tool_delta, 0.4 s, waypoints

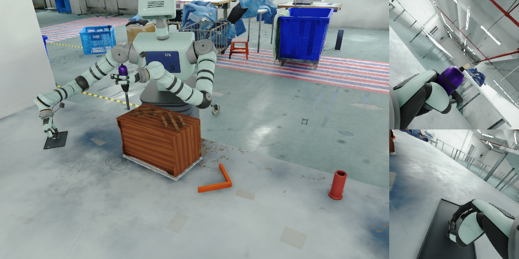R -713 741 1274, 34 94 -2, -5 0 -100, 0, tips 15 35 89, 17 45 91, 5 38 53. L -344 385 1132, -99 -9 -14, -14 -5 99, 0, tips 11 -38 96, 17 -27 98, 5 -37 69. Base. Camera 750, -2 49 87, 100 4 0

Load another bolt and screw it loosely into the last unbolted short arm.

R500501498t501509494i500490494m500500500 L500500500500499500500t514485494i504518485m500500493 B500500500
